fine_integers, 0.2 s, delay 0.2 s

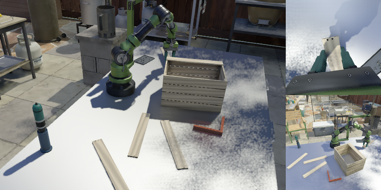R 173 433 54, 0 0 -100, -89 -45 0, 41. Camera 542 -1176 745, -28 81 -51, 94 34 3
17333,43290,5409,26733,-16492,-61,4149

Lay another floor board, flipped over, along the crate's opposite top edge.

20604,40920,8885,23906,-20406,-42,3180
